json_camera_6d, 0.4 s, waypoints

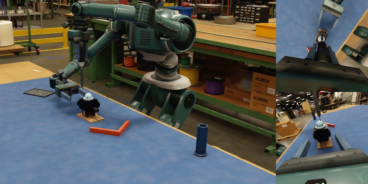R -287 22 1734, 65 36 -66, -75 18 -64, 84. L -253 -160 1629, -2 95 31, 66 -22 72, 34. Base. Camera 1377, 2 -95 -30
{"right": {"position": [-0.287, 0.022, 1.734], "rotation": [0.110, -0.915, -0.389, -0.748, 0.182, -0.638], "gripper": 0.084}, "left": {"position": [-0.253, -0.160, 1.629], "rotation": [-0.750, -0.218, 0.625, 0.662, -0.219, 0.717], "gripper": 0.034}, "base": [0.000, 0.000, 0.000]}

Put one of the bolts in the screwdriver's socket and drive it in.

{"right": {"position": [-0.263, 0.043, 1.712], "rotation": [0.111, -0.914, -0.389, -0.748, 0.181, -0.638], "gripper": 0.084}, "left": {"position": [-0.244, -0.136, 1.619], "rotation": [-0.750, -0.211, 0.627, 0.662, -0.213, 0.719], "gripper": 0.000}, "base": [0.000, 0.000, 0.000]}
